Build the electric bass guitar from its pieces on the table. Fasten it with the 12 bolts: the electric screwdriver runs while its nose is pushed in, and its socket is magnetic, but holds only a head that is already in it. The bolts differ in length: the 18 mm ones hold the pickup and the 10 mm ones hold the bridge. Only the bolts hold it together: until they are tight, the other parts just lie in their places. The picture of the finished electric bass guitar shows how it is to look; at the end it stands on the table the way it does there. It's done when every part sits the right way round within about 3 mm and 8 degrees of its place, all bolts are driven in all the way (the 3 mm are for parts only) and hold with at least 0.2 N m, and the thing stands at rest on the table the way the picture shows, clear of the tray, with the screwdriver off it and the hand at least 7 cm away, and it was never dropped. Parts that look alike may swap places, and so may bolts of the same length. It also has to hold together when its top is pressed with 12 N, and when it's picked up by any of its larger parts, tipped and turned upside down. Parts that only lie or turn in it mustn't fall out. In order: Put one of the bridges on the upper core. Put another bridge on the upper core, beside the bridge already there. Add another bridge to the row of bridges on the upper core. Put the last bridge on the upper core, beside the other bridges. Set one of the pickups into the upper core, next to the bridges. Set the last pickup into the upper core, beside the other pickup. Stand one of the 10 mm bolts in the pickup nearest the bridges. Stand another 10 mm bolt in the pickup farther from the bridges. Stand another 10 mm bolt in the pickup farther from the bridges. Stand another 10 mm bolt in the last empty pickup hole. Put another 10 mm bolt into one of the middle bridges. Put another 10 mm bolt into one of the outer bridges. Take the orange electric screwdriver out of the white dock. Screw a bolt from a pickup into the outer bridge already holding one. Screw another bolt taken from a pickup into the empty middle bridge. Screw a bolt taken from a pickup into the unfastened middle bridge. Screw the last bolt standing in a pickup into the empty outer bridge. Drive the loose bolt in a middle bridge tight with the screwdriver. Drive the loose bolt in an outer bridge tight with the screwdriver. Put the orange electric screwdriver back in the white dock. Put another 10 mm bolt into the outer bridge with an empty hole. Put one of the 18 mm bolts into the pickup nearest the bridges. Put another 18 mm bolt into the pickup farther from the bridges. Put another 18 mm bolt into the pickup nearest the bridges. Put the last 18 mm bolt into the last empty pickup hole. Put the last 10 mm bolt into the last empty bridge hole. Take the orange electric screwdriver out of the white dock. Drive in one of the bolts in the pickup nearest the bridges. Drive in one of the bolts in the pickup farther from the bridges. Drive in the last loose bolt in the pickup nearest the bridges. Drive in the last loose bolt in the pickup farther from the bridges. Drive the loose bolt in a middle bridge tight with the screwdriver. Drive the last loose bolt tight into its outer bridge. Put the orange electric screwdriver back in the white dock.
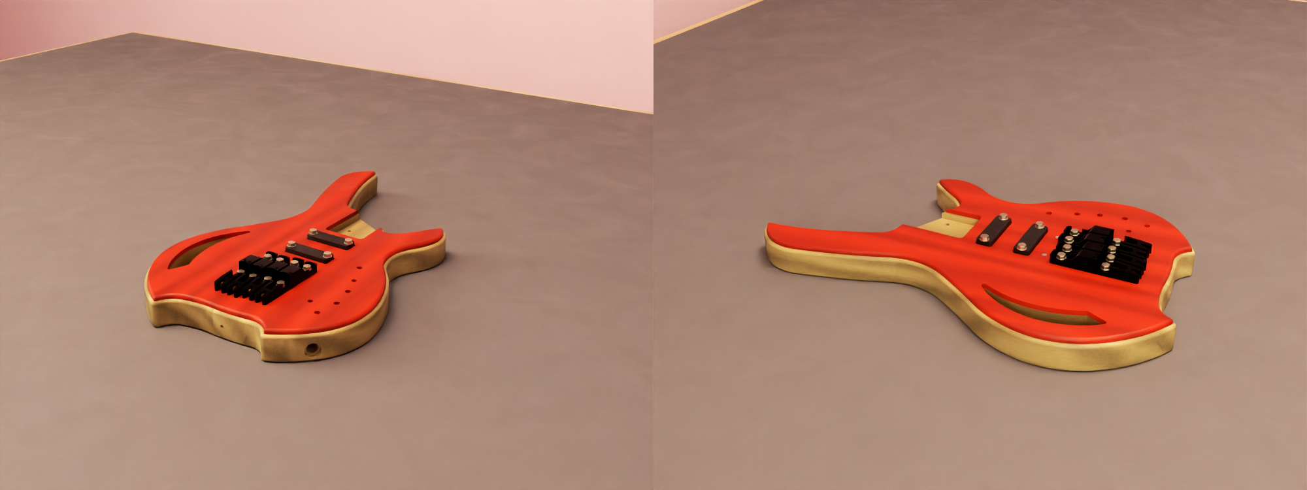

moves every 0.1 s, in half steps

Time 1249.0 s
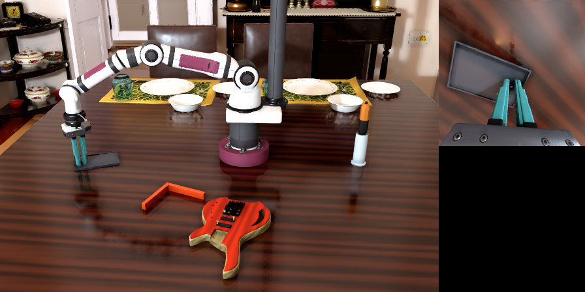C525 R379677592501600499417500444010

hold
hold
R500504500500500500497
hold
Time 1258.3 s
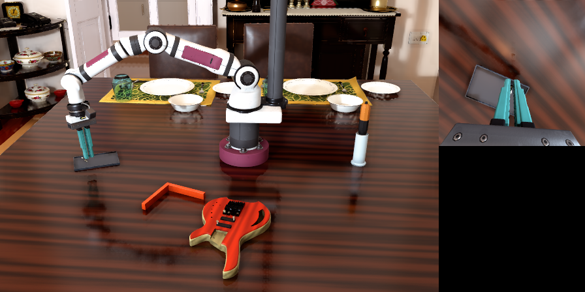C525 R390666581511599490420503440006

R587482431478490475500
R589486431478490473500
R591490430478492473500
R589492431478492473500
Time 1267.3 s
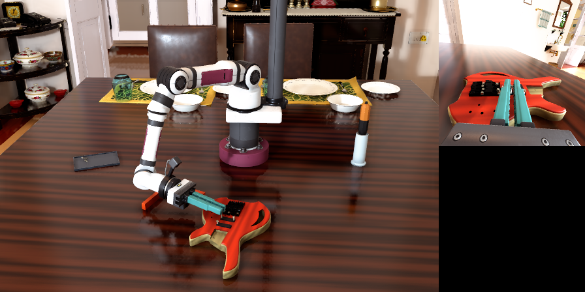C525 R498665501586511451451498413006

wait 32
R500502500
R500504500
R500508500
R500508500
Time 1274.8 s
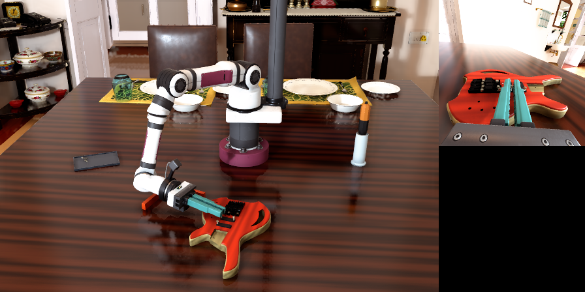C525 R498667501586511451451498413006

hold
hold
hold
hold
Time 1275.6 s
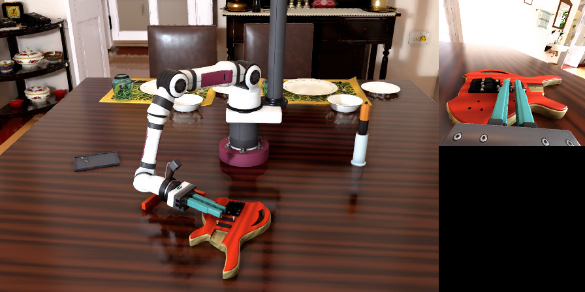C525 R498667501586510451451498413010

hold
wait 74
R500496500
R498486500
R491478505506504499500
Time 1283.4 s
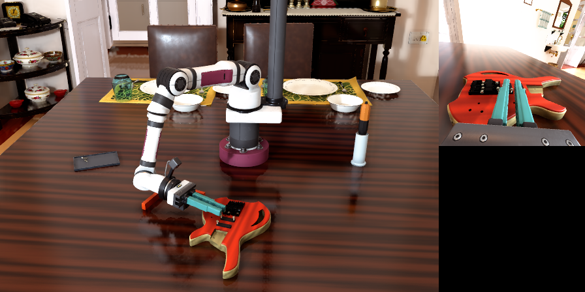C525 R498666501586511451451498413010

R475474512512508498500
R458476520518512495500
R445480526523516495500
R438486533527518494500
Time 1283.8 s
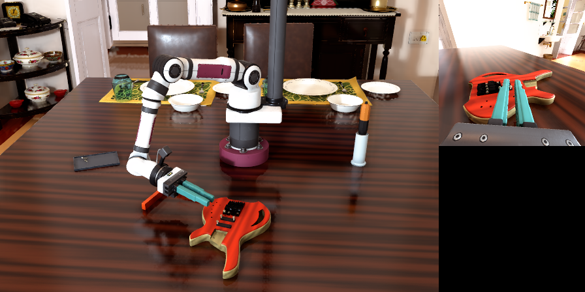C525 R488660505581516444442512420010

R437490537529520494500
R435494540531522494500
R435496542531522494500
R437498541531522494500
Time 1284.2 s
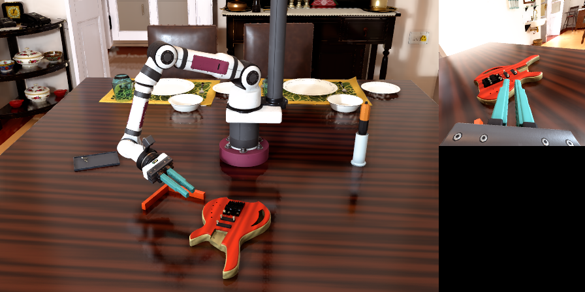C525 R475659514572525436431531435010

R437500541529524494500
R435502542529524494500
R435504544532524495500
R435504544532522495500
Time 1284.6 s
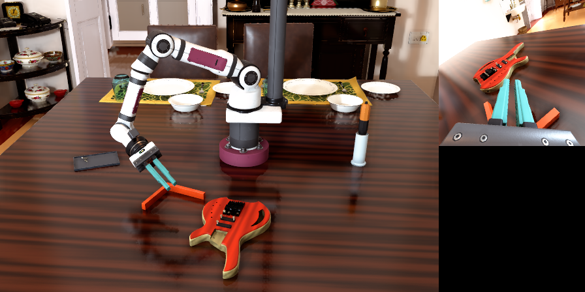C525 R462660523562537431423546456010

R435504544532524495500
R433504542530524498500
R433506542530524498500
R435506544530524498500
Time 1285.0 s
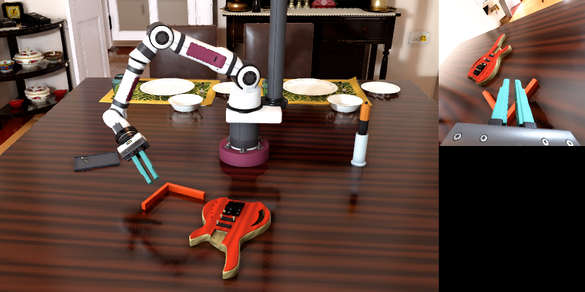C525 R448660532551550430419556481010

R434506546532526497500
R434506546532526497500
R436506546530526498500
R436506546530526498500
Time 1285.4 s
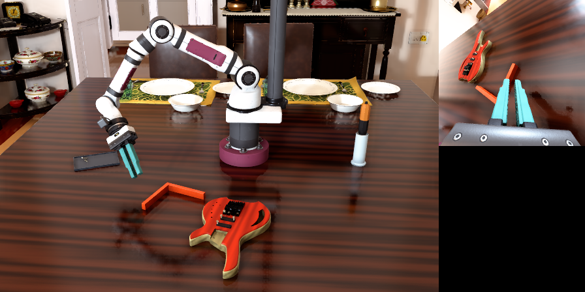C525 R435661542540564434420559509010

R438506547530526498500
R440506547530526498500
R442504547530526498500
R442504549530526498500
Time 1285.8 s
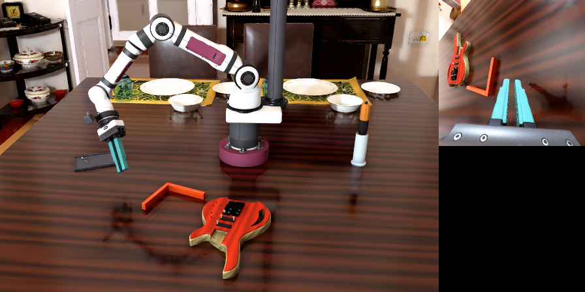C525 R422662553530576442426557535010

R442504549530528500500
R444506548528528500500
R447504550528528500500
R447504550528526500500
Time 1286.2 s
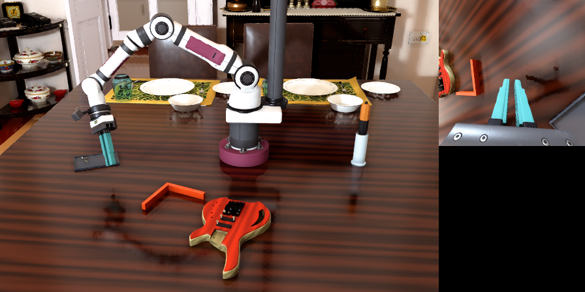C525 R411663563521586453436548560010

R446502548529528502500
R446504548529528502500
R446504548529528502500
R447506550529528502500
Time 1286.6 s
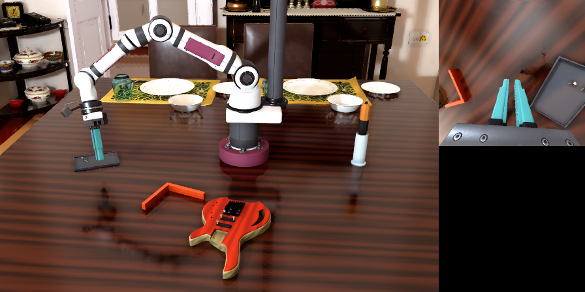C525 R400664573513594468450534579010

R447506550529530504500
R447506550529530504500
R448506550529530504500
R450508549527528504500
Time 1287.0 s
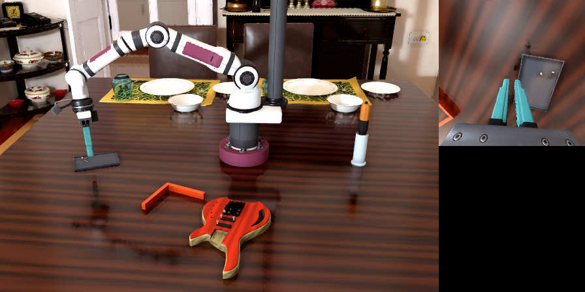C525 R390665584506599485468516593010

R453510551527528506500
R456512549527528506500
R462514546527526506500
R465516541523524505500
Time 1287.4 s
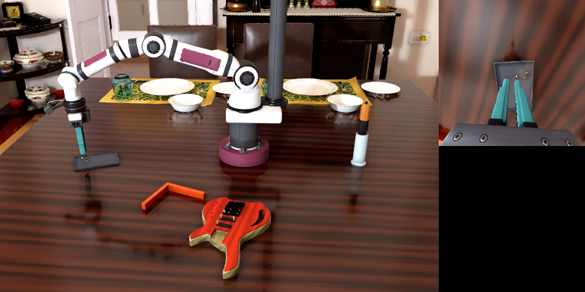C525 R382667594502600502487498599010

R471516534521522505500
R478518527517518506500
R483520523513514506500
R486520516511510505500
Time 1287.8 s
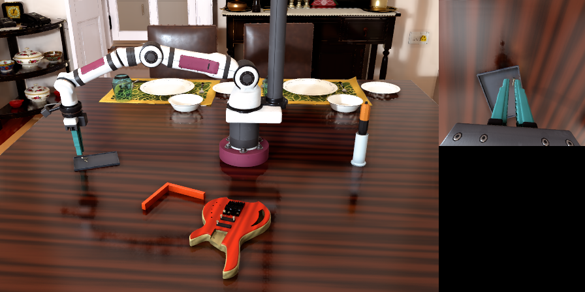C525 R377671600500599512499488599010

R493520509
R497516505504502501500
hold
hold
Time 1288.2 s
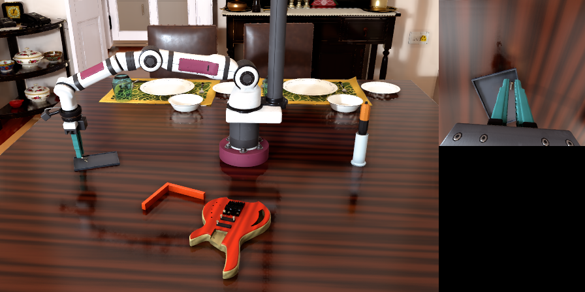C525 R377673601499599515501485599010

hold
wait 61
R498502500500502500500
R498506502
R499510504498502500500
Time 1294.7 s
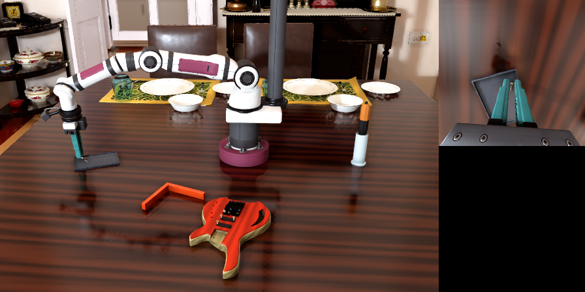C525 R376674601499599515502485599010

R500512502
R500512500
R500510500502500502497
R500506500
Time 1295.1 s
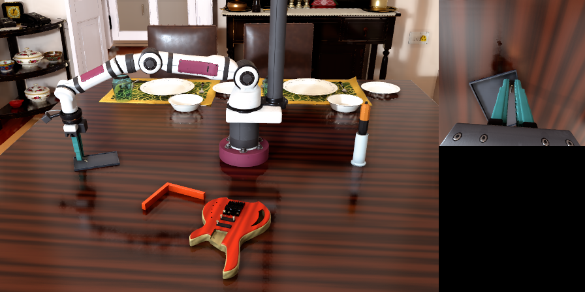C525 R377676601499599515503485599010

R500502500500500500500
R500502500498500498497
hold
R500502500500500500500
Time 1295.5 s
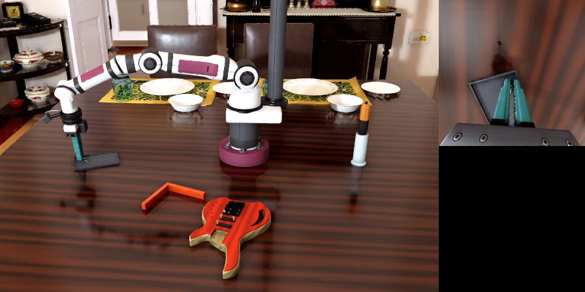C525 R377676601499599514503486599006

hold
hold
hold
hold
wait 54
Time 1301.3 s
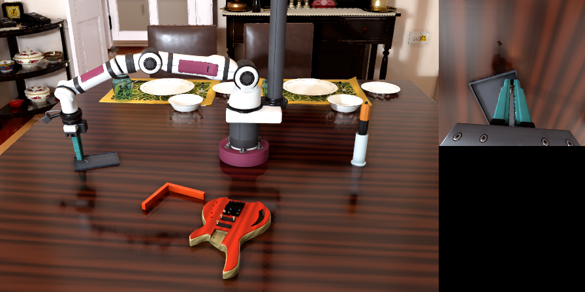C525 R376676601499599515503486599006

hold
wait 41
R500496500
R500486500
R503472493498498500500
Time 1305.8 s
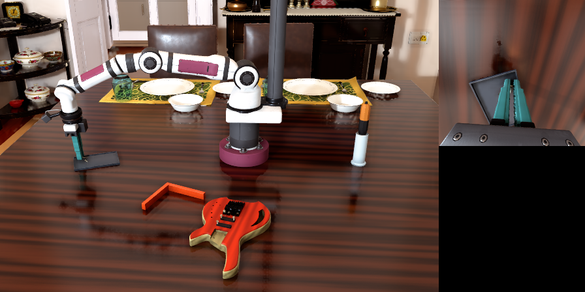C525 R377675601499599514503486599006

R508456487494492499500
R517450475487486496500
R525454462483480494500
R533462451479474493500
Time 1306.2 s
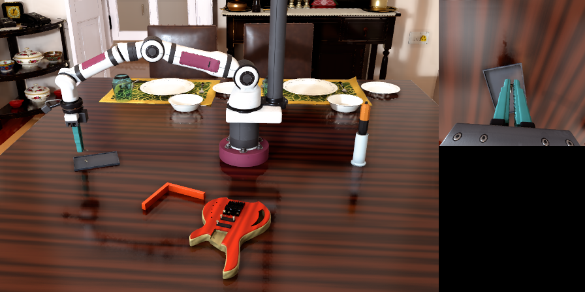C525 R380666596500600507493493600006

R541472448475472493500
R545478447473472494500
R549482445473472494500
R551486444473470494500
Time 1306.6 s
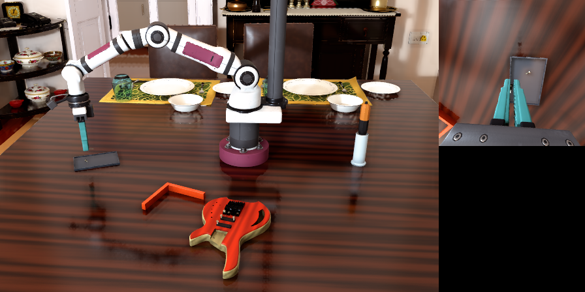C525 R388661585504599489473511596006

R553488446473470496500
R553490446471470496500
R555492444471470496500
R555494444473470496500
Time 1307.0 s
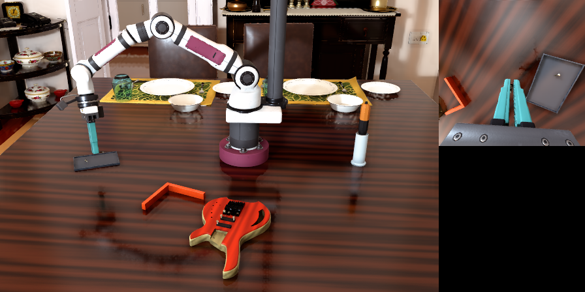C525 R399659574509596472454529584006

R555496444473472496500
R557498443471472496500
R557498443471470498500
R557496443471470498500
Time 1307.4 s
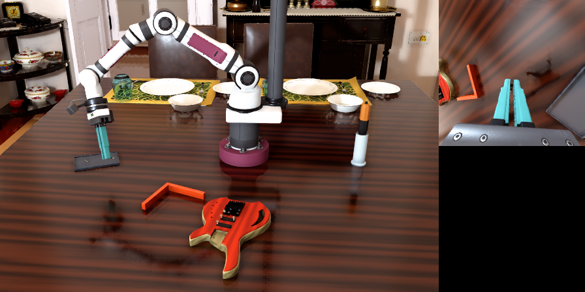C525 R411658562518589457439544566006

R557496443471472498500
R557498445470472500500
R559498445470472500500
R559496445470472500500
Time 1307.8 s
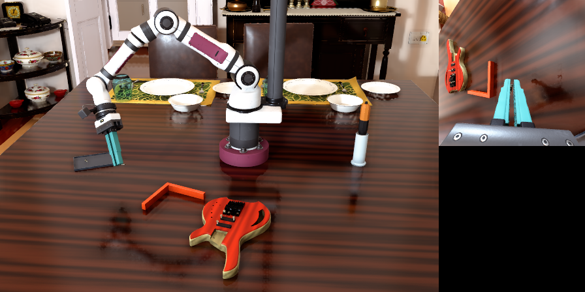C525 R422658550527579445427554542006

R561494445470472500500
R561494447470472500500
R563494447470472502500
R565496448470474502500
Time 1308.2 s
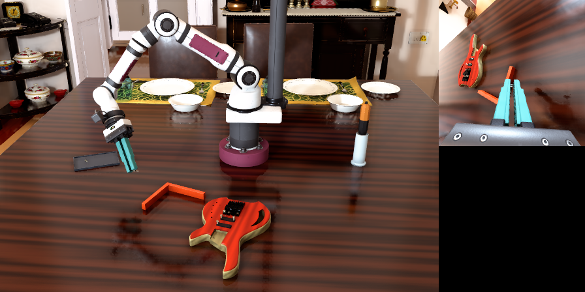C525 R435656539538567437420559515006

R567496448470474502500
R565496448470474502500
R567494448468474501500
R570494450468474501500
